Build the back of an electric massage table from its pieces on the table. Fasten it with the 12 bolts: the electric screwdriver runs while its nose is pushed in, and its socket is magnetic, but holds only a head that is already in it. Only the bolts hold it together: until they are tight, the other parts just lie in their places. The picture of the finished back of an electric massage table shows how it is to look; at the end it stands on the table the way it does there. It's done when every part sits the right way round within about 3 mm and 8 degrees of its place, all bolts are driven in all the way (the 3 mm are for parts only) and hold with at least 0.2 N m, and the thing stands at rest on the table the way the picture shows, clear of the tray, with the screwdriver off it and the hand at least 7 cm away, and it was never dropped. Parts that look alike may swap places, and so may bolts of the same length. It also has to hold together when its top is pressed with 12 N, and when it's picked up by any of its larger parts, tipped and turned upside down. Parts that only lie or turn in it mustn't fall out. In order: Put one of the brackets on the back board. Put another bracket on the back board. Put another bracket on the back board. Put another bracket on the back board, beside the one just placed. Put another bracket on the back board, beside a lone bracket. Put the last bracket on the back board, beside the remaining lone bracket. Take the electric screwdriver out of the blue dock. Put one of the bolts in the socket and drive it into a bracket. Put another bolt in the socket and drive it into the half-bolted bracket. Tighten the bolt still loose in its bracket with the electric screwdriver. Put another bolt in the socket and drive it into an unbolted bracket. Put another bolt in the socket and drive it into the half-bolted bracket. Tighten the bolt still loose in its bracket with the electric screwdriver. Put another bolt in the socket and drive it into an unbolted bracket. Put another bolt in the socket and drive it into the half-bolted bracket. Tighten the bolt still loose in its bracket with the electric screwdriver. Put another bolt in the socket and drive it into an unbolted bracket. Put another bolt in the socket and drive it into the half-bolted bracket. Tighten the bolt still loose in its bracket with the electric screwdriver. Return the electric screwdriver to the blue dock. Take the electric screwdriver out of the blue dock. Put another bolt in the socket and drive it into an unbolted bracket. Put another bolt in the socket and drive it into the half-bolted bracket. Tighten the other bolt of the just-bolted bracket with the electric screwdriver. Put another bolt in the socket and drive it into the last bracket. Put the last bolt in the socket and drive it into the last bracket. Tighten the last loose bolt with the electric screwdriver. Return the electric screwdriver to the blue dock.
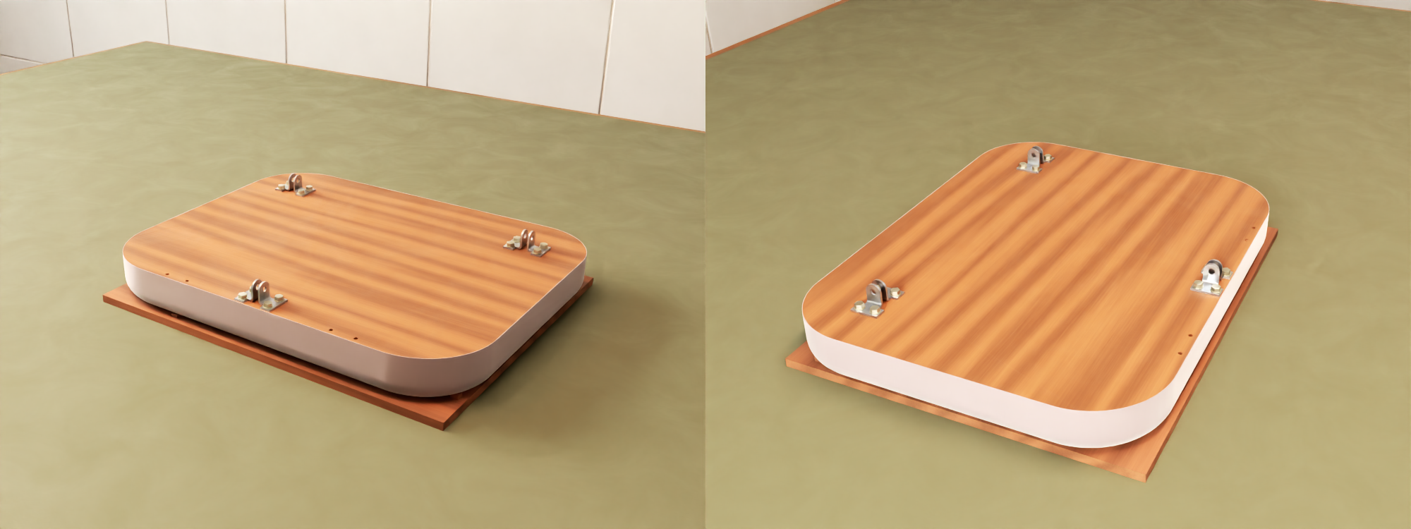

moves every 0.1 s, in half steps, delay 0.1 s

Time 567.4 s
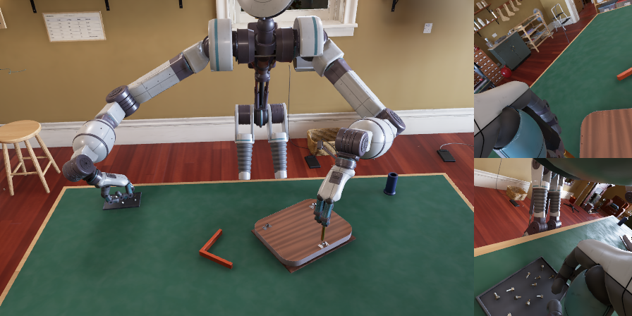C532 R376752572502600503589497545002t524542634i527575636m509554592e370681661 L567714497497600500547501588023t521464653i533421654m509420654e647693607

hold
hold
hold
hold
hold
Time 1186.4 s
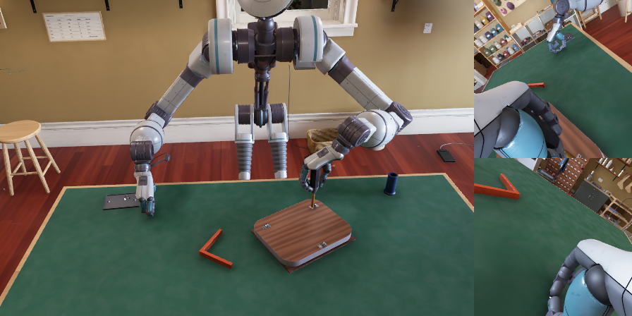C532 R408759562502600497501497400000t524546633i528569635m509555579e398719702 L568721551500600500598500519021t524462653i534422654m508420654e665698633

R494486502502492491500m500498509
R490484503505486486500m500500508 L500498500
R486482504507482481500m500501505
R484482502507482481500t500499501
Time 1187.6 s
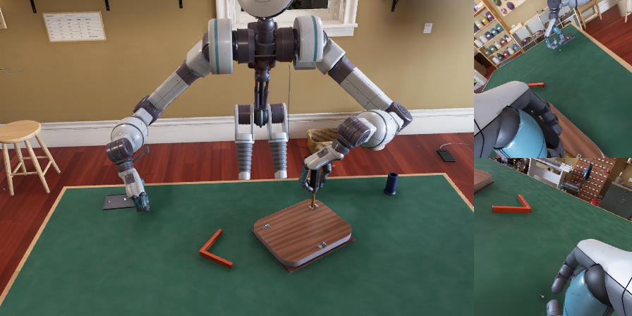C532 R404753563522597507521502402003t524541633i527575635m509554593e387710697 L568721551500600500598500519021t524462653i534422654m508420654e665698633

Re466458503
hold
R498498501
hold
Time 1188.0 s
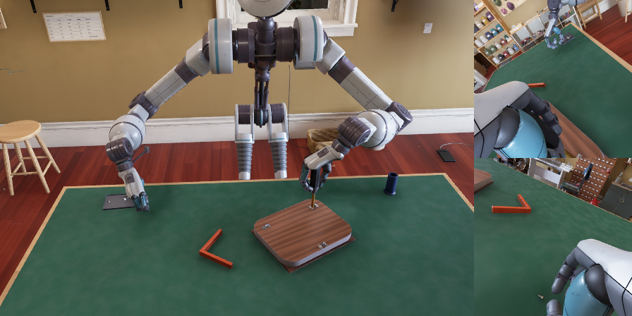C532 R404753563522597507521502402003t524541633i527575635m509554593e383704697 L568721551500600500598500519021t524462653i534422654m508420654e665697633

L500498500
hold
hold
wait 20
R502502499500506500500
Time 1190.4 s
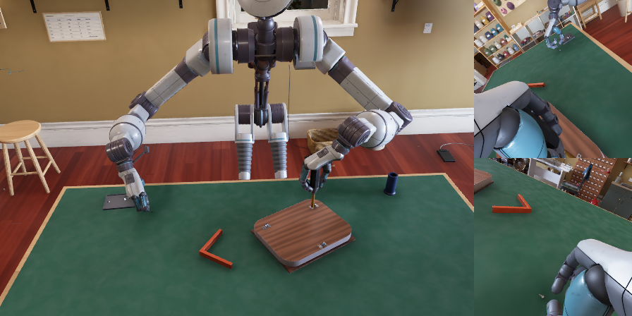C532 R404753563522597507521502402003t524541633i527575635m509554593e383704697 L568722551500600500598500519021t524462653i534422654m508420654e665698633

R506504498500512500500 L500500500
R510506499500518500500 L500502500
R514508498500526500500 L500504500
R518512497500534500500 L500506500
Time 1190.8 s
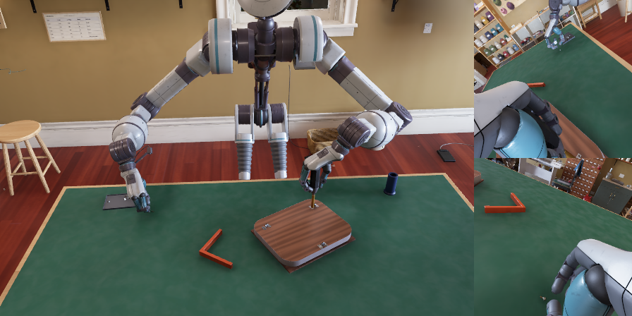C532 R405754563523597505511503401003t524541633i527575635m509554593e385706698 L568722551500600500598500519021t524462653i534422654m508420654e665698633

R520514497500536500500 L500510500
R516518498501534502500 L500510500
R512518497501528502500 L500510500
R507516496498520501500
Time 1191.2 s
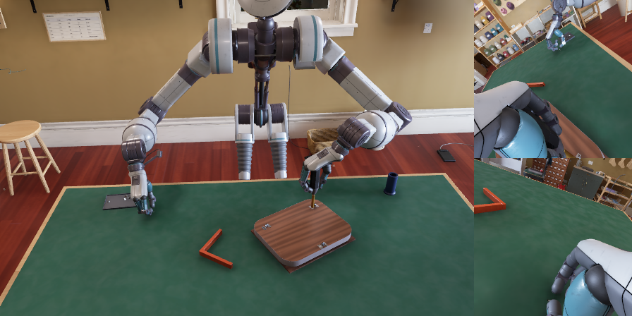C532 R408757562523597500487503401003t524541633i527575635m509554593e392713702 L568723551500600500598500519021t524462653i534422654m508420654e665698633

R503512497498512501500 L502508499
R502510499 L502506501
R500506500t500503500i500498500
Rt500505500i500495501 L499506502
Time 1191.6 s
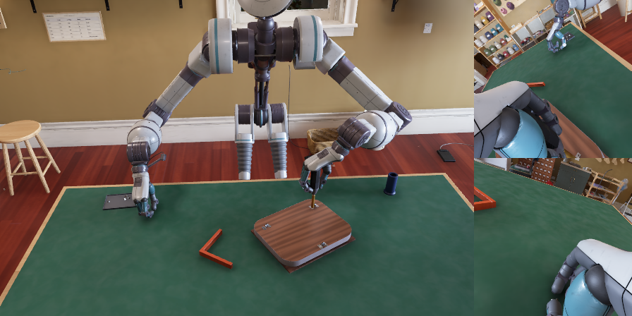C532 R409760562523597498479502402003t524541633i527575635m509554593e396717703 L568723551500600500598500519021t524462653i534422654m508420654e665698633

Rt500505500
Rt500504500i501495500 L498506501
Rt500503500i501494500 L498506499
Rt500503500
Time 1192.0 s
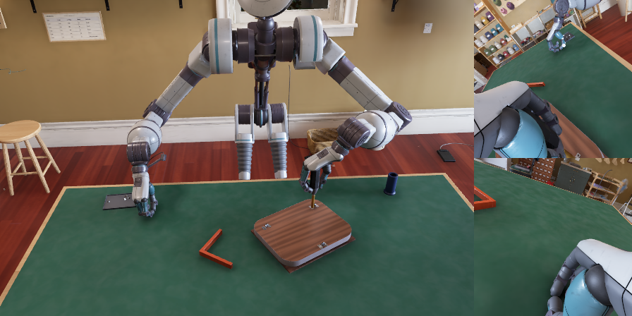C532 R409760562523597497480502402000t524547633i527569636m509554593e396717703 L568723551500600500598500519021t524462653i534422654m508420654e665698634

Rt500499500i500499500 L499506498
Rt500500499i500499498m500500499 L501506498
Rt500501499i500498498m500500496 L502506499
Rt500502499 L502506501
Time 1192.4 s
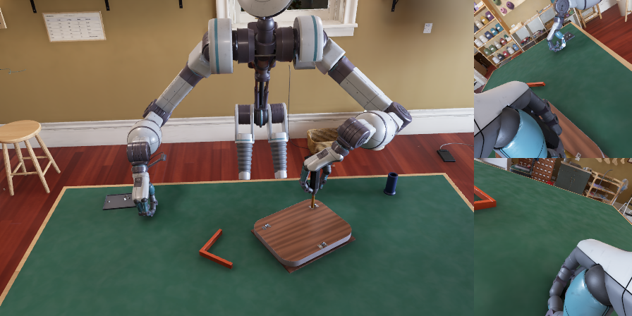C532 R409760562523597498480502402000t524548633i528566635m509554592e396717703 L568723550500600500598500519021t524462653i534422654m508420654e665698633

Rt500503499i500498499m500500496
R501496498m500500496 L501506502
R499492498m500500496
R499488498m500500496
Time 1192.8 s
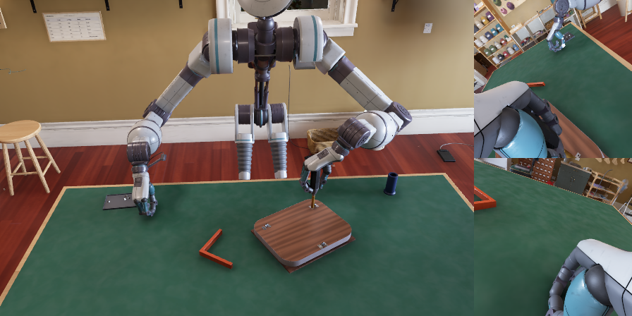C532 R409759562523597498480502402000t524549632i528565635m509554586e396717703 L568723551500600500598500519021t524462653i534422654m508420654e665698634

R500486500i500498499 L500504500
R500486500 L500502500
R500490500 L500498500
Rt500503499m500500499 L500494500
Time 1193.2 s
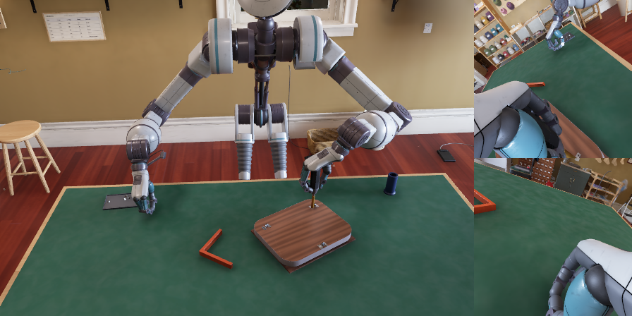C532 R409757562523597497480502402000t524549632i528565635m509554584e396717702 L568723551500600500598500519021t524462653i534422654m508420654e665698633

Ri501497499m500501498 L500486500
Rm500501497 L498476501
Rt501502499m500500499 L498468501
Ri500498499 L500472500
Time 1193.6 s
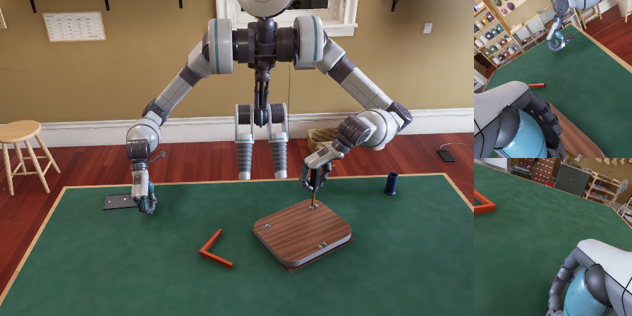C532 R409756561523597498480502402000t524549633i528565635m509555581e395717702 L568720551500600500598500519021t524462653i534422654m508420654e665697633

Rm500500502 L502476499
L500484500
Rm500500501 L500490500
L500494500
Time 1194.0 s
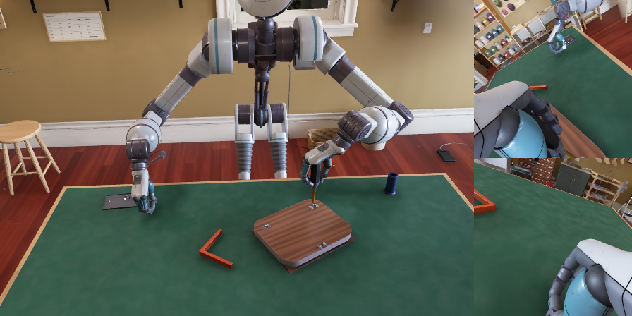C532 R409756562523597498480502402000t524549633i528565635m509555583e395717702 L568716551500600500598500519021t524462653i534422654m508420654e665696631

L500496500
hold
hold
Re452454501 Le496508499
hold
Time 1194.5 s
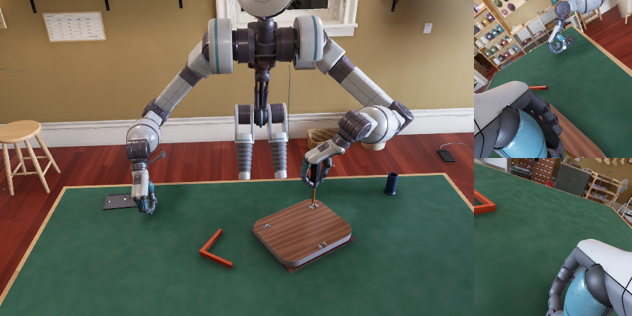C532 R409757562523597497480502402000t524549633i528565635m509555583e392714703 L568715551500600500598500519021t524462653i534422654m508420654e665696631

R498498501
hold
hold
hold
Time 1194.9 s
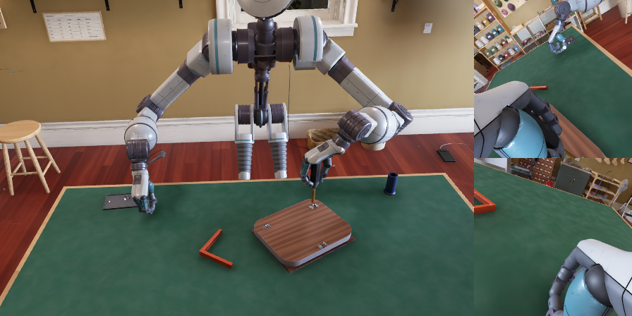C532 R409756562523597498480502402000t524549633i528565635m509555583e389711703 L568715551500600500598500519021t524462653i534422654m508420654e665697631

hold
hold
hold
hold
hold
hold
hold
hold
hold
hold
hold
hold
hold
hold
hold
hold
hold
hold
hold
hold
hold
hold
Rt501503499
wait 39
Rt502503498
hold
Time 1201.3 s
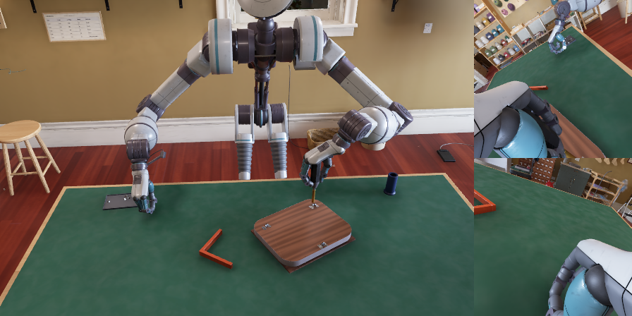C532 R409756562523597498480502402000t524549633i528565635m509555583e389711703 L568715551500600500598500519021t524462653i534422654m508420654e665697631

hold
hold
hold
hold
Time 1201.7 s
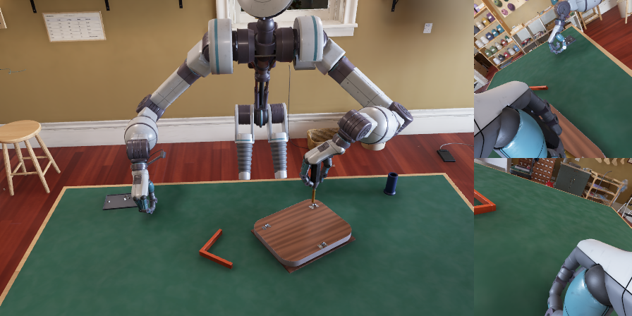C532 R409756562523597498480502402000t525549633i528565635m509555583e389711703 L568715551500600500598500519021t524462653i534422654m508420654e665697631

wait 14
Rt500503498
hold
Rt500503499
hold
hold
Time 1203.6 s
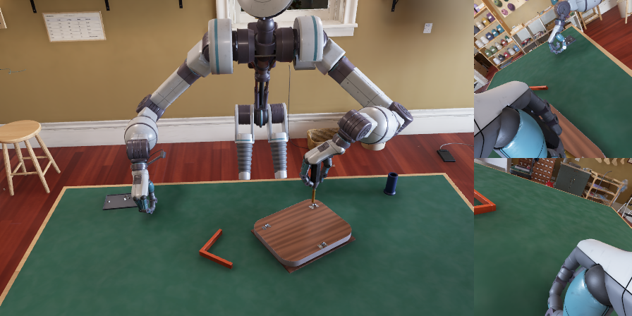C532 R409756562523597498480502402000t525549633i528565635m509555583e389711703 L568715551500600500598500519021t524462653i534422654m508420654e665697631

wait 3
R504496499501500502500
R508490498500498506500
R518482497497494513500
R529474498495490520500
